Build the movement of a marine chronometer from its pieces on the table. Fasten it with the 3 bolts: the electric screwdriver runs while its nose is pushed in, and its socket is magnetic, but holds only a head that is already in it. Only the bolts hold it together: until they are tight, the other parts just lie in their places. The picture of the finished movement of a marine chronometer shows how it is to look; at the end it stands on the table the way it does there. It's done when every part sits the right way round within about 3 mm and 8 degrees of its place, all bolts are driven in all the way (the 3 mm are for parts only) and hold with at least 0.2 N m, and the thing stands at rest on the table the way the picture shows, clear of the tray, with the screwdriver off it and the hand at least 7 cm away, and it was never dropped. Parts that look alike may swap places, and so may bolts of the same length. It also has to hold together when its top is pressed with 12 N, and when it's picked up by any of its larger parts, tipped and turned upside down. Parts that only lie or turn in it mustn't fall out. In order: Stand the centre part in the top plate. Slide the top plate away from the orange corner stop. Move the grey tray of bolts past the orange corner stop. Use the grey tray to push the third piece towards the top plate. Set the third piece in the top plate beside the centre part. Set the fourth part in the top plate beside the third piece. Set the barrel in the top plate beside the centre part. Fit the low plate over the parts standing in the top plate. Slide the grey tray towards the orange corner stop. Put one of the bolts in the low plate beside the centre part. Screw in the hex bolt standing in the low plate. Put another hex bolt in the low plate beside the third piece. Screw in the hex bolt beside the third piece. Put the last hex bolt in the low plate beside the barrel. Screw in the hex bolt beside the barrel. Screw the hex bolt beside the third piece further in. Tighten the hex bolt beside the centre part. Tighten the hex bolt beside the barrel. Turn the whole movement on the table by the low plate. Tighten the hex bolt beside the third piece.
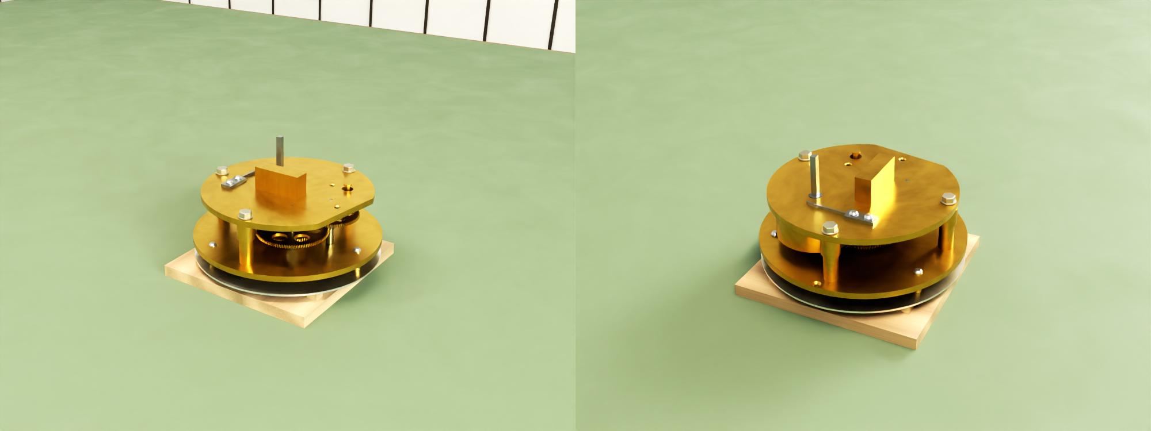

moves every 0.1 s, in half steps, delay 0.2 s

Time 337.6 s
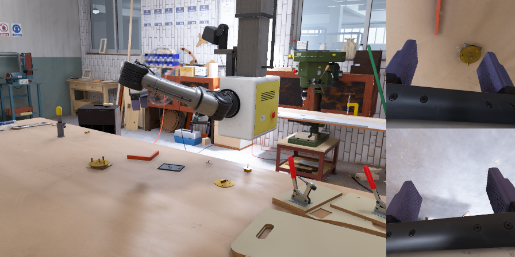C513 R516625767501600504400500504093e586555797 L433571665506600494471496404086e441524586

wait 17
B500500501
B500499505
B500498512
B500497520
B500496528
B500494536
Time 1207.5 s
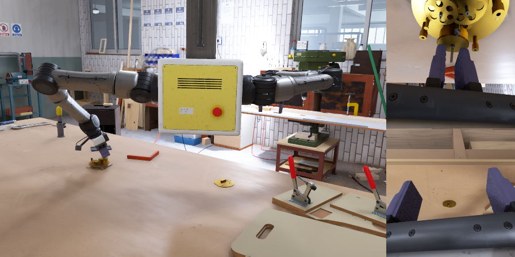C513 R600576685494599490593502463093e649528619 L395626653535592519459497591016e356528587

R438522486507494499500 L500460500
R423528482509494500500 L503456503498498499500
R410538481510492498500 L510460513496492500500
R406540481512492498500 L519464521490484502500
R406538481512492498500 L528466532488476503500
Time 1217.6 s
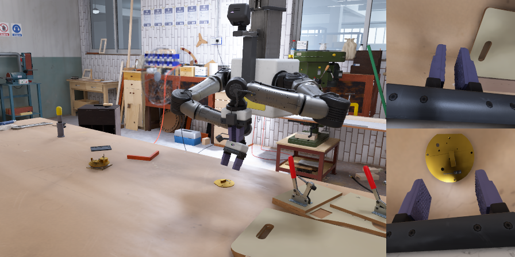C513 R542623598472593478435498576064e486559649 L538577535506600504582497443016e616547529

hold
hold
hold
hold
hold
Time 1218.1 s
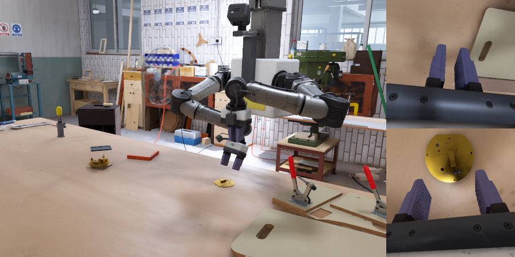C513 R542623598472593478435498576064e486559649 L538577535507600504582497443016e615547529

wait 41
R501510502
R503524505
R503532507
R503532507
R503522505
R501510502
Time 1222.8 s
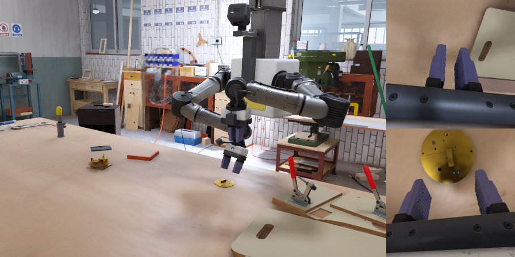C513 R542627599472593478435498576064e487562649 L538577535507600504582497443016e615547529

R500502500
hold
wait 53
R494504496499498498460
R483512488501498497460
R471518480502500499460
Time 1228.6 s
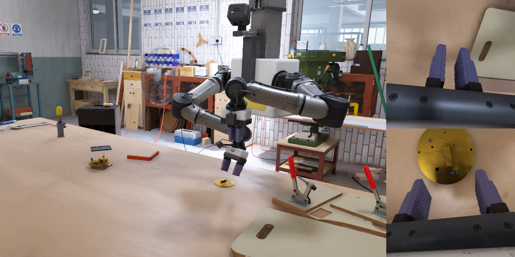C513 R542630599472593478435498576064e487564650 L538577535507600504582497443016e615547529

R465522477502500499500e492500506
R468522479501500497460
R477516484499500498467
R483510488
R486510489
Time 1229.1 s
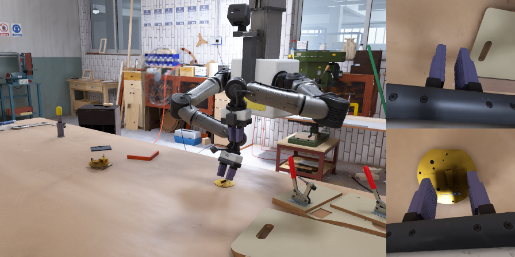C513 R535634595473594479434498575041e485564652 L538577535507600504582497443016e615548529

R490508492
R496504495
hold
hold
hold
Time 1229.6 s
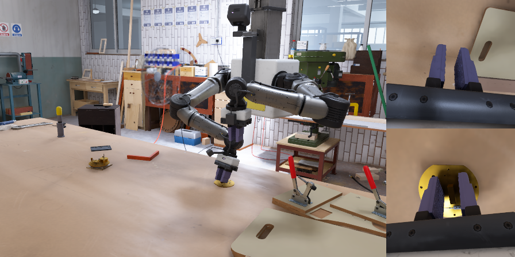C513 R532636592474594479434499575024e485565652 L538577535507600504582497443016e615548529

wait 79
L496502502500502500540
L491506504501510502540
R500498500500500500483 L482512508503520503540
L474516510506528504538
R500500500 L470520512506532504500
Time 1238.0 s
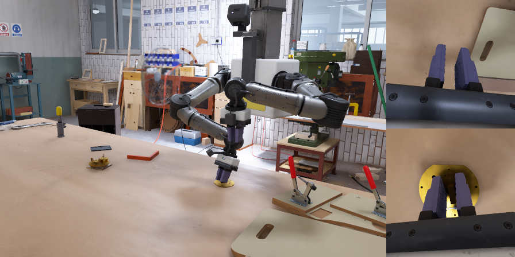C513 R532636592474594479434499575017e485565652 L538577535506600504581497442017e615548529

L468522512504534505500
L467524515504536505500
L467522515505536506500
L468520512505536506500
L468520512505536506500
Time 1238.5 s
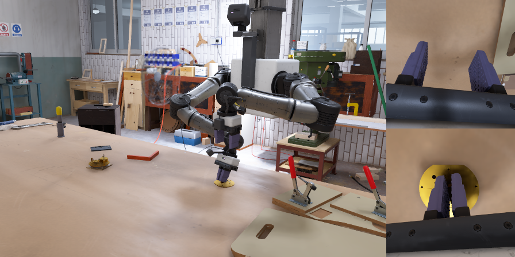C513 R532636592474594479434499575008e485565652 L529582539504600507560503420060e608551530

L468520512505536506500
L469522514505536506500
L471522513505536506500
L472522515503536507500e477506506
L471520513504534509500
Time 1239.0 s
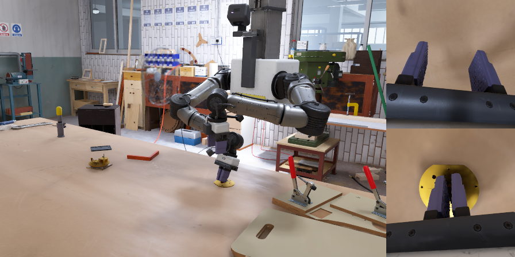C513 R532636592474594479434499575008e485565652 L520587542502599511533510406060e600555532

L469520514504534509500
R500494500 L467522515504536509500
R501476502 L467520515504536509500
R498458501502498499500 L469520514504534509500
R492448502502492499500e481460502 L466520513504534509500
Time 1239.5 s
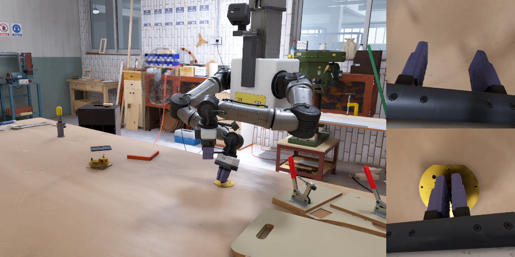C513 R532636592474594479434499575008e485565652 L511593546499599515500515401060e593557534

R482452504504484498500 L466522512504534509500
R473466508505474497500 L466522513504536509500
R465480514507468497500 L469520514504536509500
R463486515507464497500 L469518514502534510500
R461488516507464497500 L468520512503534512500
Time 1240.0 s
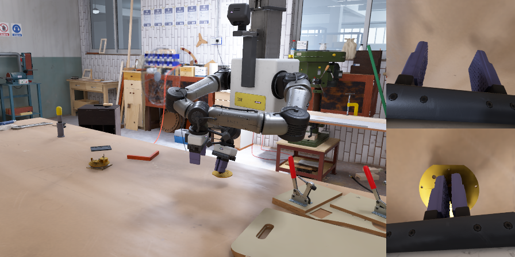C513 R529625593477595478426498567008e479556655 L501599551497598520464518409060e585561537

R460490514505464496500e466468536 L468520512503534512500
R460490514503464497500 L468520512503534512500
R460488514503464497500 L467520515503534512500
R458488515503462497500 L467522515502534510500
R459488517503462497500 L467520515503534512500
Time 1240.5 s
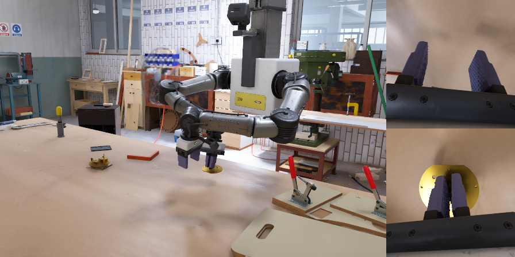C513 R520622598488597477408497539008e470548664 L493604556495597525435515426060e578563541

R459488517501464497500 L466522513503534512500
R460486514501464497500 L468522512503534512500
R460486514499462498500 L467522515503534512500
R458486515498462496500e479472541 L469520514502534514500
R461488516497464497500 L469518514502534514500
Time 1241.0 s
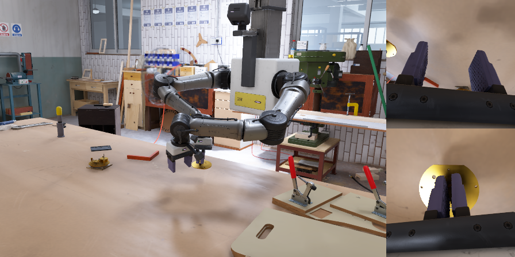C513 R511620602497597477400499509008e463542675 L485609560494595529415511448060e570566546

R462486513497464497500 L468520512502534514500
R463488515497462497500 L470520512503530512500
R461486516495462498500 L477516508502524510500
R460486514493464499500 L485510505502516508500
R462486513493464499500 L493506503500508504500
